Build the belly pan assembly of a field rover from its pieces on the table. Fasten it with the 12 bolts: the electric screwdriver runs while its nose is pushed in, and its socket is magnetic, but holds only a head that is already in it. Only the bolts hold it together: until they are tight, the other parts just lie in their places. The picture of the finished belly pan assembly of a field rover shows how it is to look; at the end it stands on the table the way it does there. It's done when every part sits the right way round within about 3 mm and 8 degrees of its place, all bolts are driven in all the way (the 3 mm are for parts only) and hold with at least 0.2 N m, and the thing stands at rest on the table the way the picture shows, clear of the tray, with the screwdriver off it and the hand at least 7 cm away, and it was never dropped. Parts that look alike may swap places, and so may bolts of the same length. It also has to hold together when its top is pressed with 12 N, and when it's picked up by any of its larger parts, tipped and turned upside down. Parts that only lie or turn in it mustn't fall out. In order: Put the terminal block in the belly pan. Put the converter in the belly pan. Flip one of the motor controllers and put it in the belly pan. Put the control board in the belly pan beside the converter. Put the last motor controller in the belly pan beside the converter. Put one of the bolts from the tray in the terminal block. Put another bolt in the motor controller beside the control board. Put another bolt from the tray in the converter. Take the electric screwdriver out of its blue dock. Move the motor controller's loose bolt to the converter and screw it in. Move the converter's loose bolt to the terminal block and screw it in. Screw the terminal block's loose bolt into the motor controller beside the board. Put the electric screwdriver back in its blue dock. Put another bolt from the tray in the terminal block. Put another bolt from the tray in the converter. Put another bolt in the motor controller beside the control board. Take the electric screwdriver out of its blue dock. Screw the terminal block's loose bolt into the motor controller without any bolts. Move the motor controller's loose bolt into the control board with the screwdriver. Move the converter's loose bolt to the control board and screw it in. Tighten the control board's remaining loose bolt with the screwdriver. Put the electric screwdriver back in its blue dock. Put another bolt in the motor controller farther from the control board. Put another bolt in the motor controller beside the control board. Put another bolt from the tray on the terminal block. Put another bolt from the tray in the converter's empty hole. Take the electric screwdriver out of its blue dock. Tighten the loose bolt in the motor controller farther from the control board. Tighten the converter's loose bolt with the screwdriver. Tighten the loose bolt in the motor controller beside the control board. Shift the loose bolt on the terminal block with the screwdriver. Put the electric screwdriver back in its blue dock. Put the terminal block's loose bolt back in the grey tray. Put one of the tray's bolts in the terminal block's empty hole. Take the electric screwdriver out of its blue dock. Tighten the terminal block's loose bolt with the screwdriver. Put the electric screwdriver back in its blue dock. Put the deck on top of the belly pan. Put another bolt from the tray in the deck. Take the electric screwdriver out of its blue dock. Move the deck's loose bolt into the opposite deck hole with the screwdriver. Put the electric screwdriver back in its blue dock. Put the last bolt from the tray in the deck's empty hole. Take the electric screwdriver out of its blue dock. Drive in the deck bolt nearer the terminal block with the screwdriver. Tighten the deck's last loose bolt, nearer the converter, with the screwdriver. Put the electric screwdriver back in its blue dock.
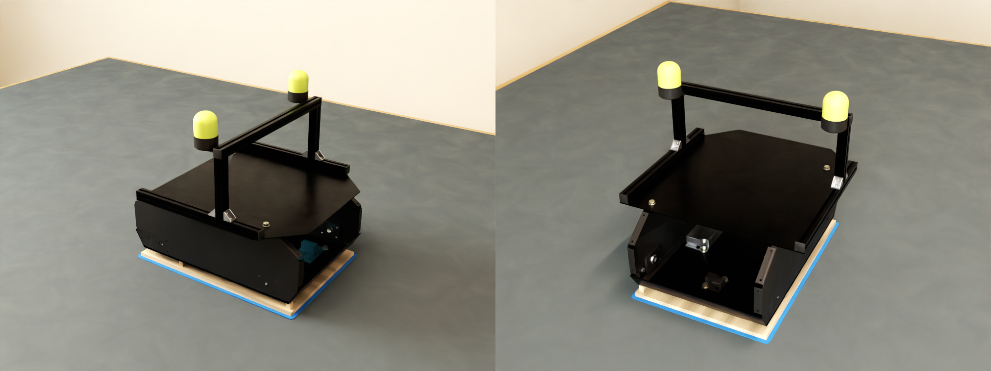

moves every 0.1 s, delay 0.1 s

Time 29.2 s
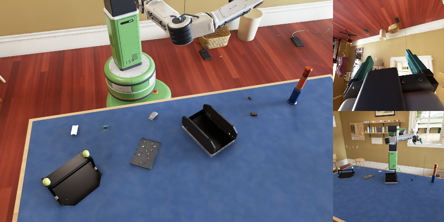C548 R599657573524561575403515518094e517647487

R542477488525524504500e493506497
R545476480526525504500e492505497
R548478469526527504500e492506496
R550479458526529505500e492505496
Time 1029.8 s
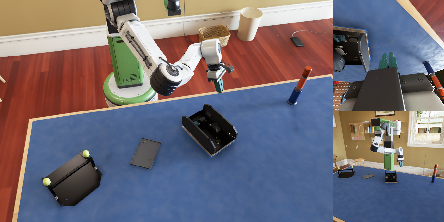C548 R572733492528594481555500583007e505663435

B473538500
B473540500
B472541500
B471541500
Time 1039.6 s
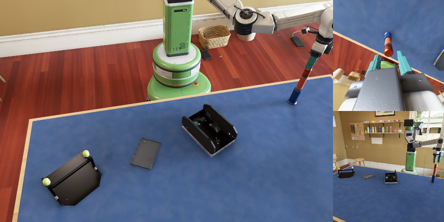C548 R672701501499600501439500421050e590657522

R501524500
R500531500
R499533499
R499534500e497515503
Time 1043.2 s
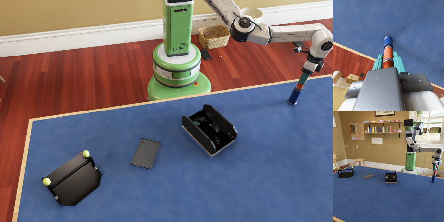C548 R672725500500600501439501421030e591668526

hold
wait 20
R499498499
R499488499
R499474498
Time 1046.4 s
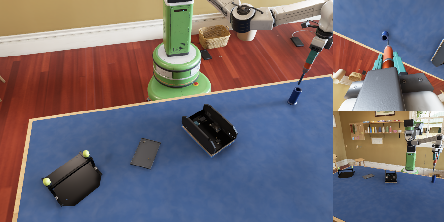C548 R666690497500600500436500423030e584649517

R449502484500511499500e445490481
R448502484500510500500e446494486
R448500484499510500500
R450503484500510500500e452505494
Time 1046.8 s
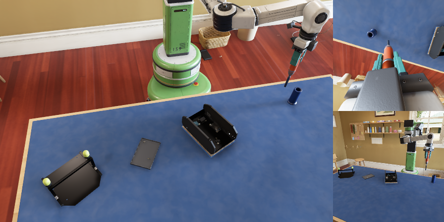C548 R645689491501600499425500434030e561644509

R450504483500511499500
R450504481500511499500
R449503481499510500500e455505503
R448502483499510500500
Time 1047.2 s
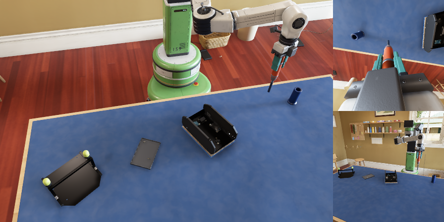C548 R621692482502600498415500448030e536648507

R448502483499510499500e456503507
R449504482500510499500
R450503482500510500500
R450503483500510500500e463504511
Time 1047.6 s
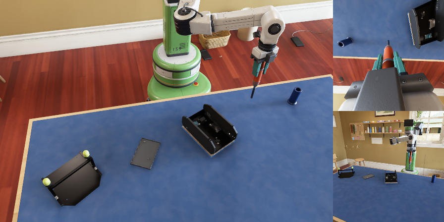C548 R601693475502600496409501459030e522649510

R449502482499510499500
R449501482499510499500
R449501482500510499500e469501514
R449502483500510500500
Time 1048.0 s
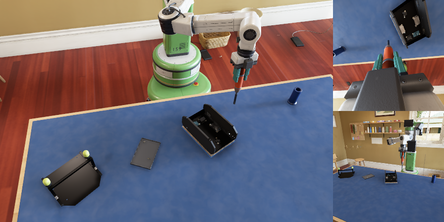C548 R580694467503600495404501473030e506652515

R451506483499510500500
R456514485499509499500e478508514
R472528490500506499500
R489539496500502500500
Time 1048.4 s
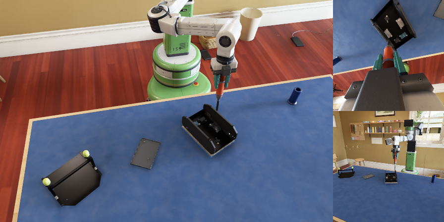C548 R559698460503600494401502487030e495654521

R500538499
R501528500e502513503
R501514500
R500504500
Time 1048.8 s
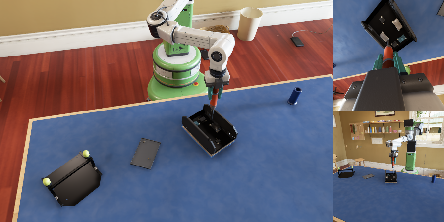C548 R556713459503600494401502489030e495662524

hold
hold
hold
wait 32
R496504497501500501500
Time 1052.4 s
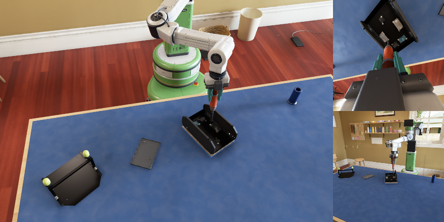C548 R556715459503600494401502489030e495662524

R492509493503500501500
R494512492503500502500
R499511494503500502500
R502510497
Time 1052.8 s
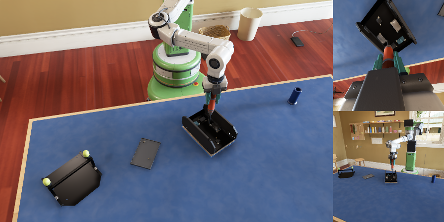C548 R554718456501600498401501489030e497663523

R501507498502500501500
R501505499
R501503499
R500501500
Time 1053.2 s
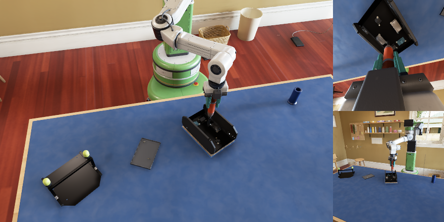C548 R555722455500600501401500489030e500664521

R500500500
hold
hold
hold
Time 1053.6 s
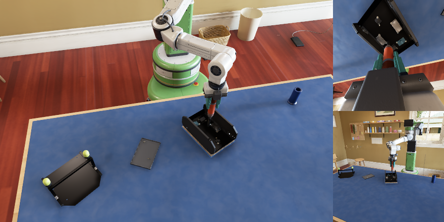C548 R555723455500600501401500489030e500664521

hold
hold
hold
R500499500
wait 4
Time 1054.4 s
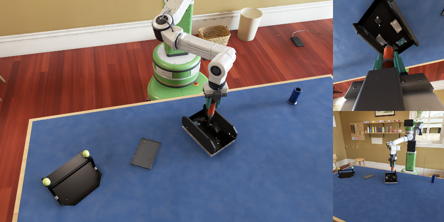C548 R555723455500600501401500489030e500664521

hold
hold
hold
R500500501
hold
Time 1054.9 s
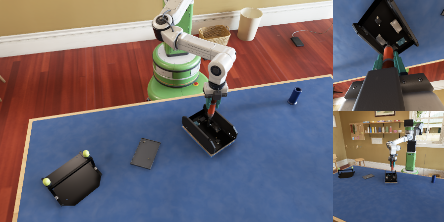C548 R555723455500600501401500489030e500664521

hold
hold
hold
hold
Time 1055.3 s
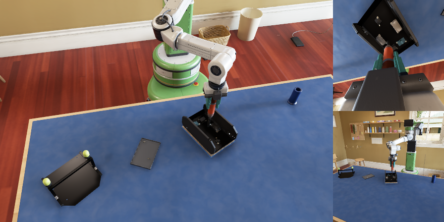C548 R555723455500600500401500489030e500665521

hold
hold
hold
hold
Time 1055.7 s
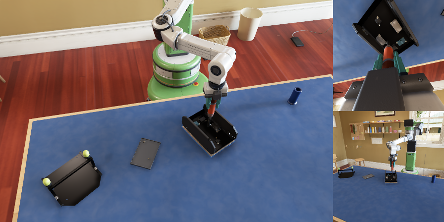C548 R555723455500600500401500489030e500665521

hold
hold
hold
hold
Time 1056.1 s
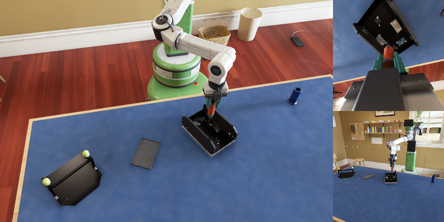C548 R555723455500600500401500489030e500665521

hold
hold
hold
hold
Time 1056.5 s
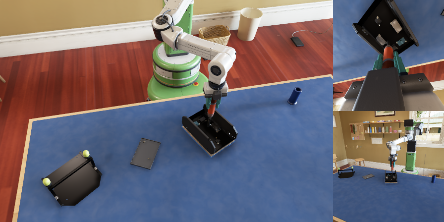C548 R555723455500600500401500489030e500665521

hold
R500499501
R499495502499500499500
R499491504498500499500
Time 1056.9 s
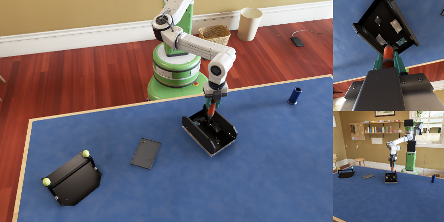C548 R555723455500600500401500489030e500665521

R501489507497500498500
R503491508497500498500
R504495509497500498500e491500506
R504499507498500499500
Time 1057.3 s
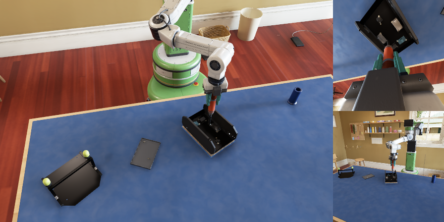C548 R555720458502600496401502489030e495665524

R502502503
R500503501
R500502500
R500502501499500500500
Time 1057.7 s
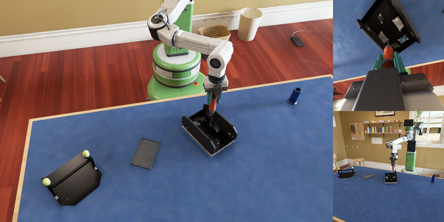C548 R556721459503600495401502489030e495666525

R501501501
hold
R499500500
hold
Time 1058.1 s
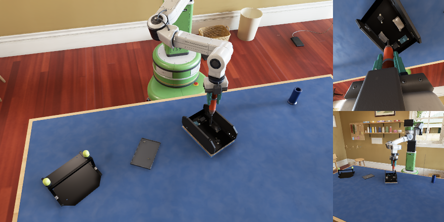C548 R556722460503600494401502489030e495666525

hold
hold
R500499501
R499499501
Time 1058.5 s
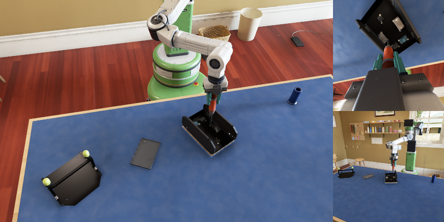C548 R556722460503600494401502489030e495667525

R499500501
hold
hold
hold
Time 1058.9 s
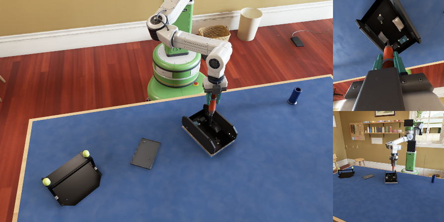C548 R556722460504600493401503489030e494667526

hold
hold
hold
hold
R499500502500500500500
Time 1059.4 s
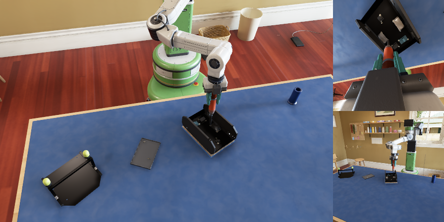C548 R556722460503600493401503489030e494667526

R497501506497500498500
R494502510493500496500
R493502512492500495500
R494503511492500496500
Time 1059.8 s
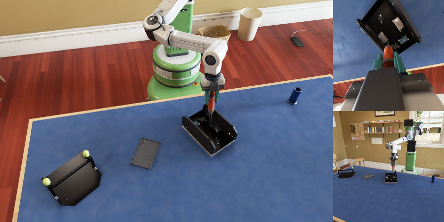C548 R554722463508599485401506489030e490670530

R494503512492500496500e482512522
R493504512492500496500
R493505511492500495500
R494506511493500496500
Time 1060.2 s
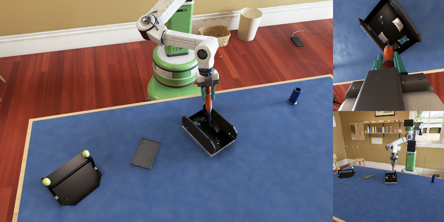C548 R551724468516594471402513487030e480678544

R495507510493500496500
R495507510492500496500
R495507510493500496500
R495507509493500496500
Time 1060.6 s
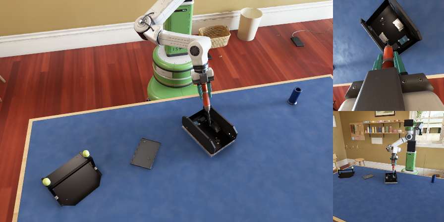C548 R549726472522588459403518485029e476686556

R497506508494500497500
R498505507496500497500
R498505506497500497500
R499504504497500498500
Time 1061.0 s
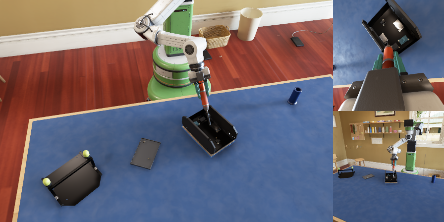C548 R547728475526583450403521484030e475693566

R500502502499499499500e498500504
hold
hold
hold
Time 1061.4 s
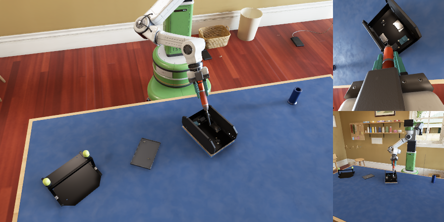C548 R547728476527582449404521484030e475693568

hold
hold
hold
hold
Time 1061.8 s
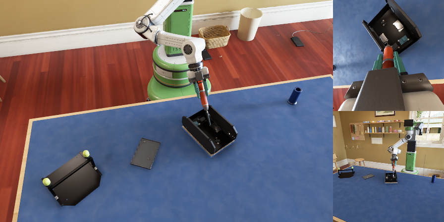C548 R547728476526582449404521484030e475693568

hold
hold
hold
hold
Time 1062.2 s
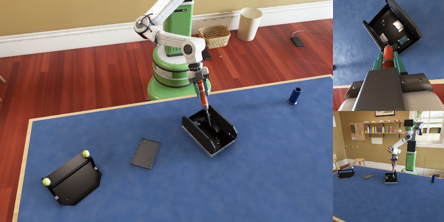C548 R547728476526582449404521484030e475693568

hold
hold
hold
hold
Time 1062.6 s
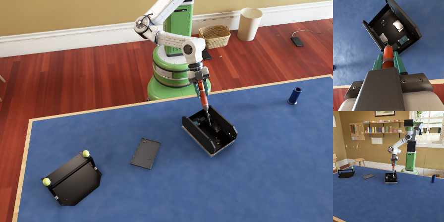C548 R547728476526582449404521484030e475693568

hold
hold
hold
hold
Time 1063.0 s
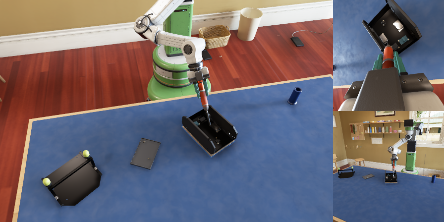C548 R547728476526582449404521484030e475693568

hold
hold
hold
hold
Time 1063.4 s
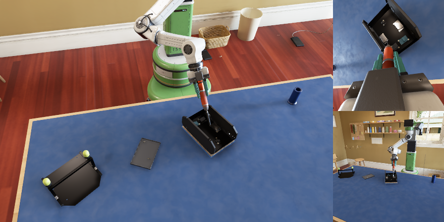C548 R547728476526582449404521484030e475693568

hold
hold
hold
hold
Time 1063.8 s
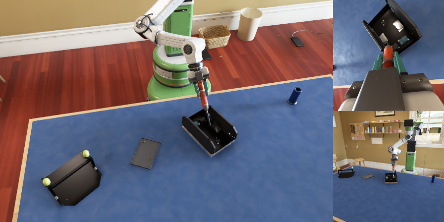C548 R547728476526582449404521484030e475693568

hold
hold
R499501499502499498500
R495502498503498495500
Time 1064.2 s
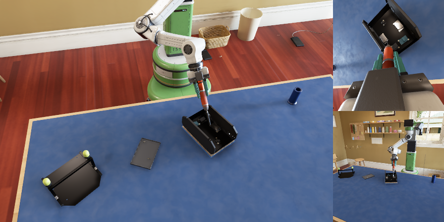C548 R547728475527582449404522484030e474693568

R493502497503496495500
R492502496503492496500
R492501494503489498500
R492500494501488500500
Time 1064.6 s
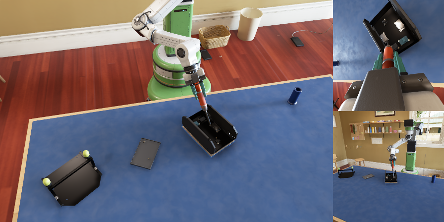C548 R544729474537581455408528474030e471688568

R495499496499487502500
R498500499497488504500
R500499500496489506500e495486493
R500499499497491506500
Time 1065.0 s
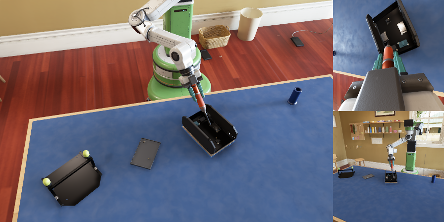C548 R543729472540581458412522458030e468683566

R499499499499493504500
hold
hold
hold
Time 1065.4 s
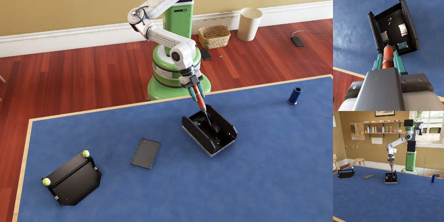C548 R542729472540582459414518452030e467680565

hold
hold
hold
R500499500
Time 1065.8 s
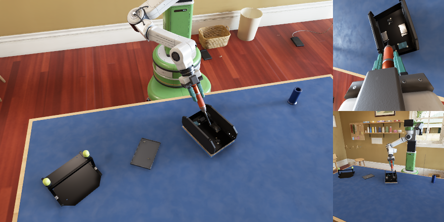C548 R542729472541582459414518452030e467680565

R502496497505504502500
R505493495510508502500
R507492492512510503500
R509493491512510504500
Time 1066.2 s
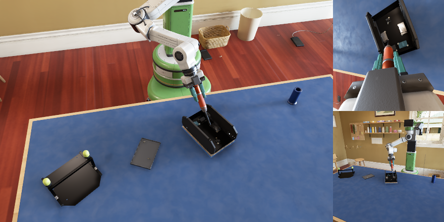C548 R544727470535587465410521463030e470677557

R510493490513510506500
R511493490513511506500
R511494490512511506500
R511495490511510507500
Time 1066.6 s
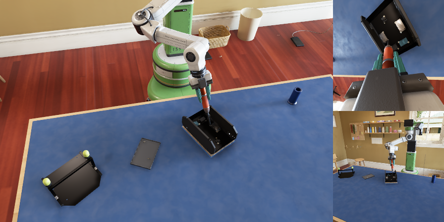C548 R548724466524594476404519479030e475672545

R510496490510507507500e522481468
R509497491509503507500
R509498491508500507500
R509499491507499508500
